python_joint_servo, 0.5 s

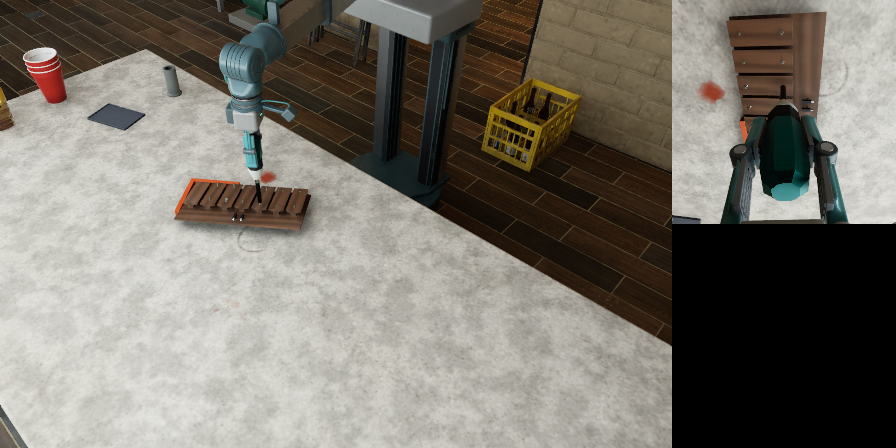R joints -18 90 188 188 0 -89 71, 849 258 182, 1 1 -100, 80 60 2, 33. Torso joints 685. Base. Camera 1465 1122 936, -52 -51 -68, -70 72 0
arm.servo_j([-0.311, 1.564, 0.188, 0.188, 0.006, -1.549, 1.239])
arm.gripper.move(0.033)
torso.move(0.685)
base.move(0.000, 0.000, 0.000)

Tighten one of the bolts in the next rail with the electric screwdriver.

arm.servo_j([-0.311, 1.567, 0.188, 0.188, 0.006, -1.551, 1.239])
arm.gripper.move(0.015)
